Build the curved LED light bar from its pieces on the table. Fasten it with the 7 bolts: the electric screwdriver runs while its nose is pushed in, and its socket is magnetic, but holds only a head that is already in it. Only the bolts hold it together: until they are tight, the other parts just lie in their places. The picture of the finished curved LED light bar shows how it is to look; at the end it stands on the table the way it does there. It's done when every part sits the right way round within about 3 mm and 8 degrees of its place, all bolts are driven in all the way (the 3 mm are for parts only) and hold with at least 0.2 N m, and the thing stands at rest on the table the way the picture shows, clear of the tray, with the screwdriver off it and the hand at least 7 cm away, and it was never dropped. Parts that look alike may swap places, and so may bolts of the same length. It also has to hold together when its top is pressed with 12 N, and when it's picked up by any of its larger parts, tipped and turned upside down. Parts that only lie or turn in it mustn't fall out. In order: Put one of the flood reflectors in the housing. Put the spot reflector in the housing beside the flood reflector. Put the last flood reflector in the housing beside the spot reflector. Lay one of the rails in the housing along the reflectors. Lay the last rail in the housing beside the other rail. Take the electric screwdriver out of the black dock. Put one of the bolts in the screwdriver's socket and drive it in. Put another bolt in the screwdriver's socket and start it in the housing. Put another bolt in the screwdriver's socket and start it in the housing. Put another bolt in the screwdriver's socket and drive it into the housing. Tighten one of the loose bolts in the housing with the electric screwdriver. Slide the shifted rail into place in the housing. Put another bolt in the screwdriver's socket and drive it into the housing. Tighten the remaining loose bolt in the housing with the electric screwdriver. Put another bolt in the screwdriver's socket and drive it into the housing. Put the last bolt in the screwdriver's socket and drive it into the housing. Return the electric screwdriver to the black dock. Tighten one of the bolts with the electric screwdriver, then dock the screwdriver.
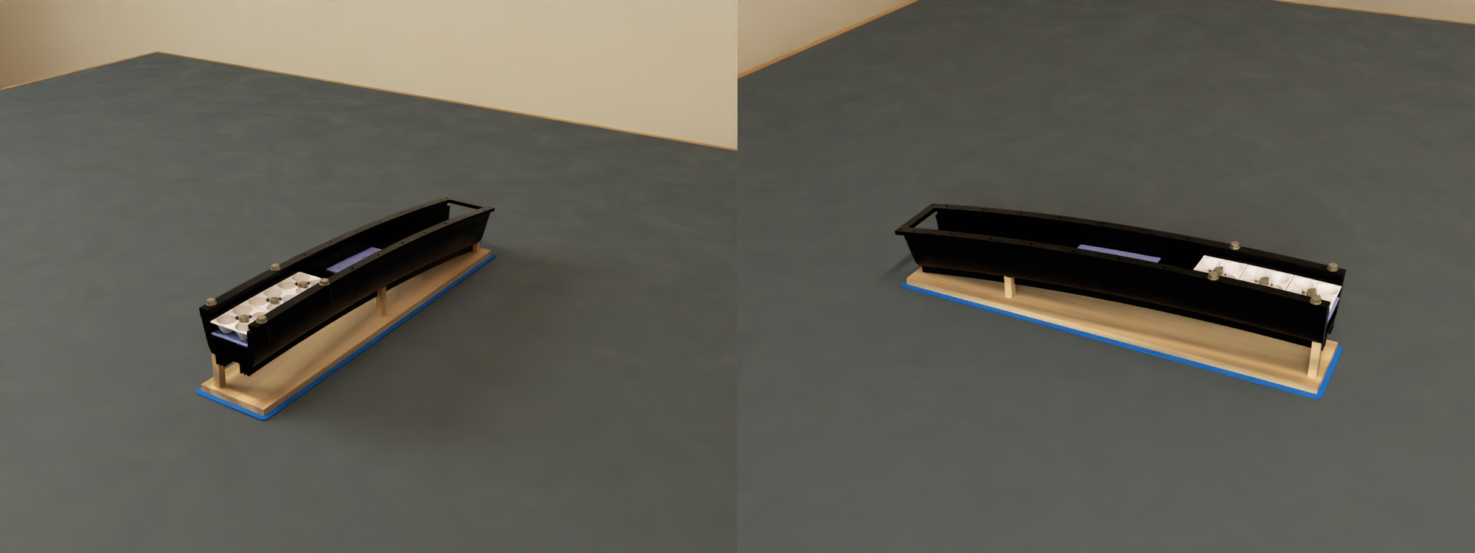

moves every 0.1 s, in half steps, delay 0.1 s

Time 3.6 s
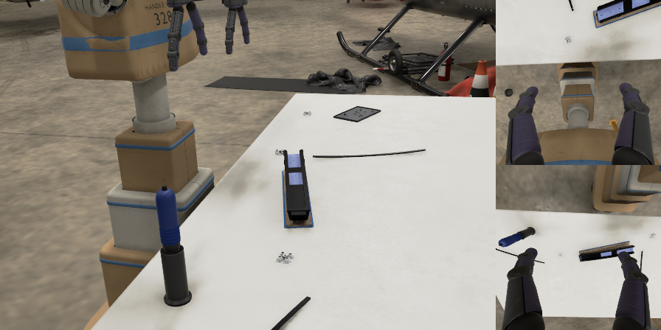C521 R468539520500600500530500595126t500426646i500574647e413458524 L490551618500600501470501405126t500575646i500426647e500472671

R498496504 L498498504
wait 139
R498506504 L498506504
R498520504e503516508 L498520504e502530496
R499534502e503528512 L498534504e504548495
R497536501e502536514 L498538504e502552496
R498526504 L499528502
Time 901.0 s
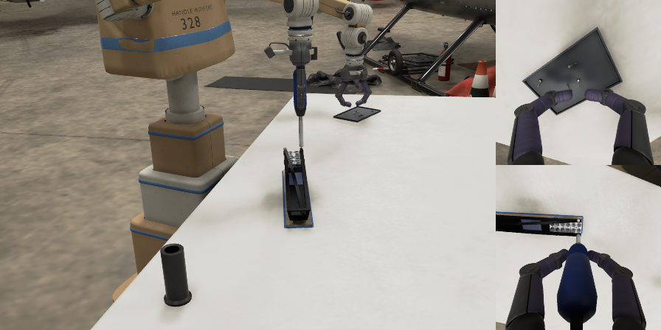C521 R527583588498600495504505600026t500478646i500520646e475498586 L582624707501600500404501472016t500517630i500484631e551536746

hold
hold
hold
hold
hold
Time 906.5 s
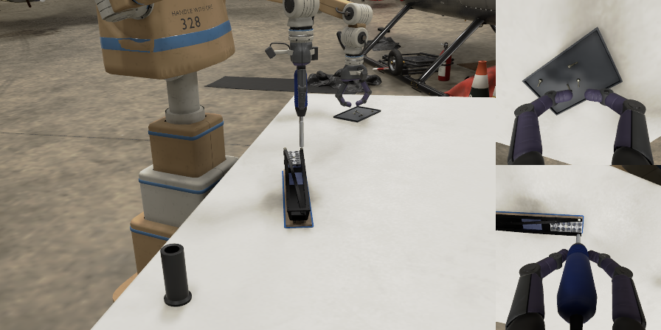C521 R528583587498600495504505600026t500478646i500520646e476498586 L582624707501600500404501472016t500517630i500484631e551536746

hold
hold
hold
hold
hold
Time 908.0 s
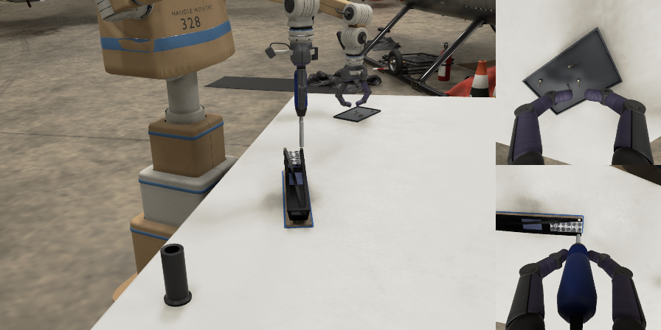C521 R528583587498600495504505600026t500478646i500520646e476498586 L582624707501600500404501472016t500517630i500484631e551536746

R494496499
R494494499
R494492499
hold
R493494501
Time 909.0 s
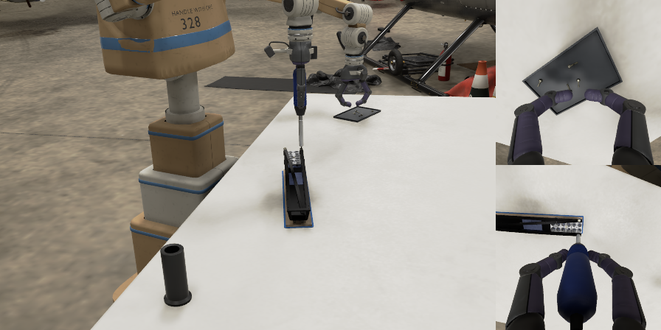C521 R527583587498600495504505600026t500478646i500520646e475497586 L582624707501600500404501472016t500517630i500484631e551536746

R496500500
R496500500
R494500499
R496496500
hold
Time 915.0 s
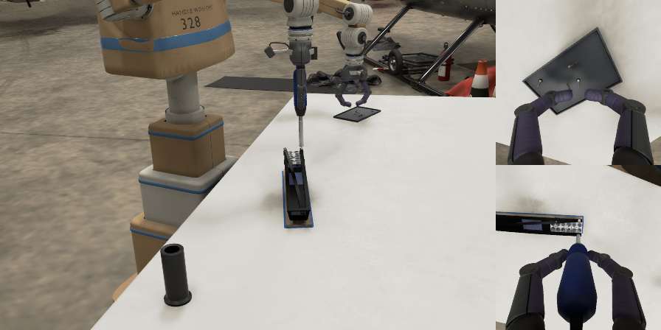C521 R527583587498600495504505600026t500478646i500520646e475497586 L582624707501600500404501472016t500517630i500484631e551536746

hold
hold
hold
R496498500
R496500500
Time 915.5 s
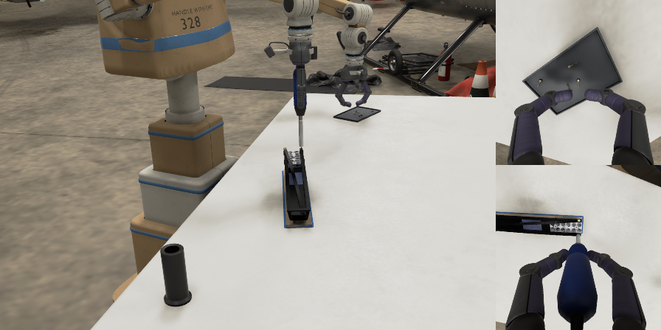C521 R527583588498600495504505600026t500478646i500520646e475497586 L582624707501600500404501472016t500517630i500484631e551536746

R496500500
R494500499
hold
R496496500
hold
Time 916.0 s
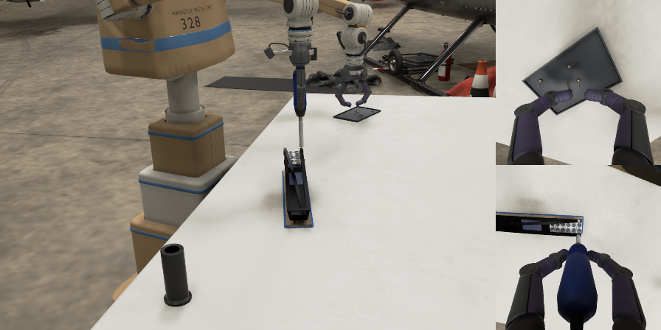C521 R527584587498600495504505600026t500478646i500520646e475498586 L582624707501600500404501472016t500517630i500484631e551536746

hold
hold
hold
hold
hold
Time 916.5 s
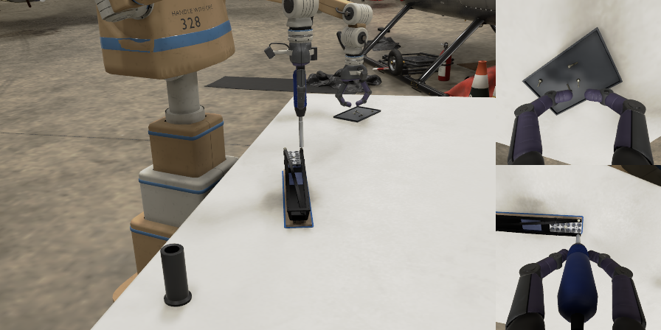C521 R527584588498600495504505600026t500478646i500520646e475498586 L582624707501600500404501472016t500517630i500484631e551536746

hold
hold
hold
hold
hold
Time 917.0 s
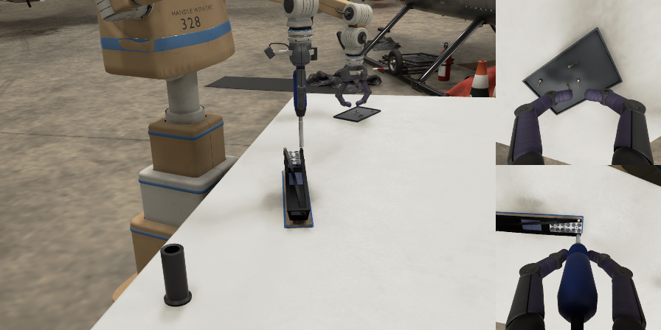C521 R527584588498600495504505600026t500478646i500520646e475498586 L582624707501600500404501472016t500517630i500484631e551536746

hold
hold
hold
hold
hold
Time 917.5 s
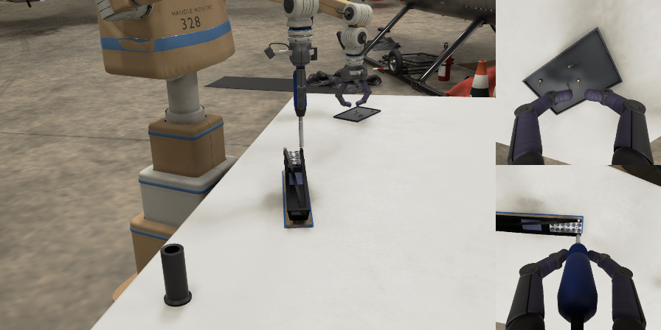C521 R527584588498600495504505600026t500478646i500520646e475498586 L582624707501600500404501472016t500517630i500484631e551536746

hold
hold
hold
hold
hold
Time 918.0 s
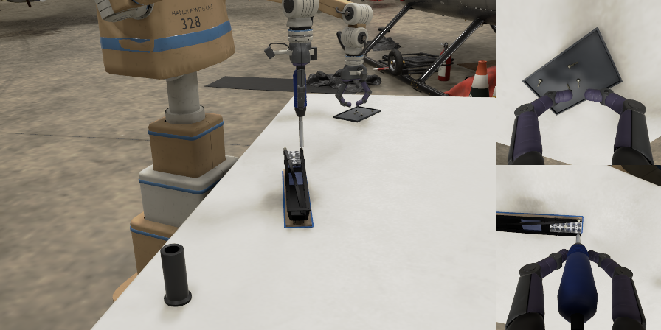C521 R527584588498600495504505600026t500478646i500520646e475498586 L582624707501600500404501472016t500517630i500484631e551536746

hold
hold
hold
hold
hold
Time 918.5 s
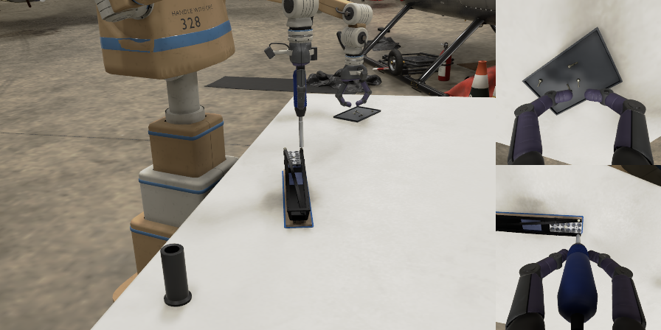C521 R527584588498600495504505600026t500478646i500520646e475498586 L582624707501600500404501472016t500517630i500484631e551536746

hold
hold
hold
hold
hold
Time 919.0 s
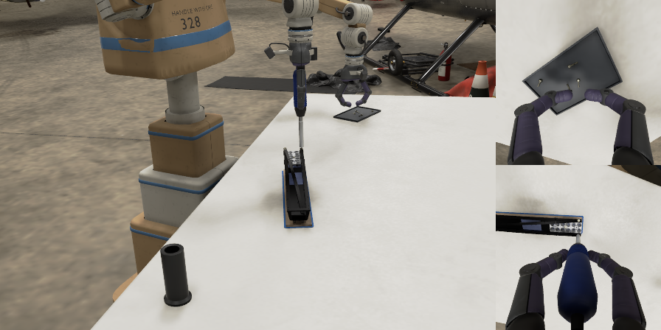C521 R527584588498600495504505600026t500478646i500520646e475498586 L582624707501600500404501472016t500517630i500484631e551536746

hold
hold
hold
R494498499
R494500499
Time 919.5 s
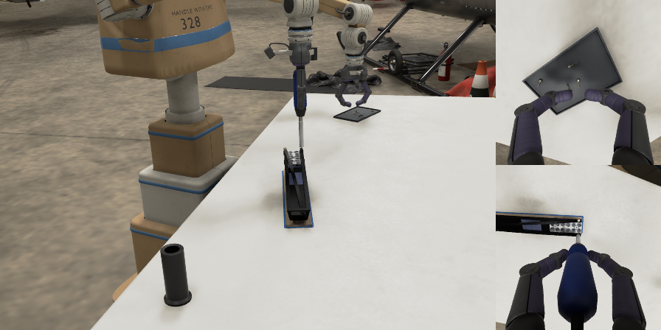C521 R527584588498600495504505600026t500478646i500520646e475498586 L582624707501600500404501472016t500517630i500484631e551536746

R494502499
R496504500
R496506500
R496508500
hold
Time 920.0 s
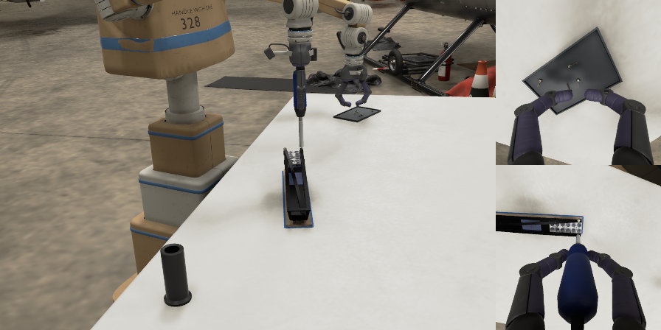C521 R527584588498600495504505600026t500478646i500520646e475498586 L582624707501600500404501472016t500517630i500484631e551536746

R494506499
hold
hold
hold
hold
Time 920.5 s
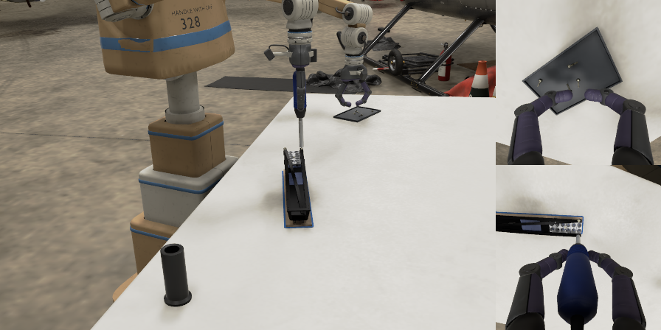C521 R527585588498600495504505600026t500478646i500520646e475498585 L582624707501600500404501472016t500517630i500484631e551536746

hold
R496504500501500498500
hold
R494504499501500498500i500477490
R494504499501500498500
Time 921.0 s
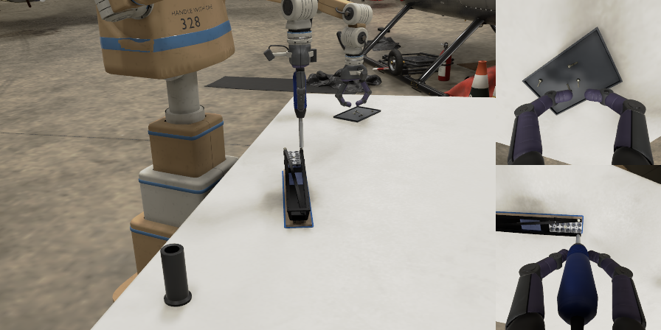C521 R527585587499600495505505600026t500478646i500520646e475498585 L582624707501600500404501472016t500517630i500484631e551536746

hold
hold
hold
hold
hold
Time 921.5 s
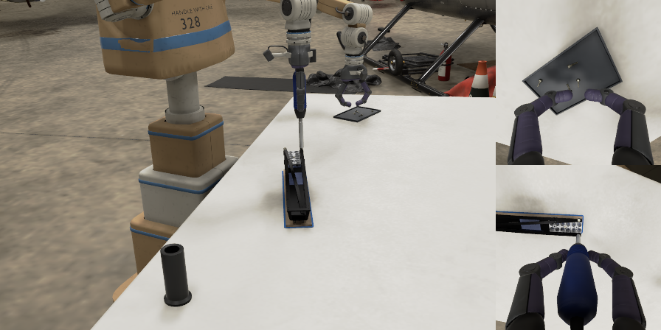C521 R527585587500600495505505600026t500478646i500520646e475498584 L582624707501600500404501472016t500517630i500484631e551536746

hold
hold
hold
hold
hold
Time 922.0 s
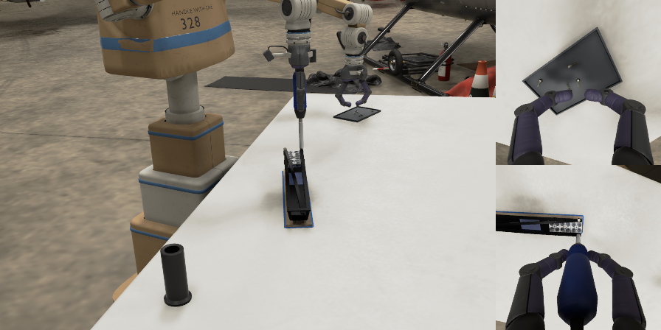C521 R527585587500600495505505600026t500478646i500520646e475498584 L582624707501600500404501472016t500517630i500484631e551536746

hold
hold
hold
hold
hold
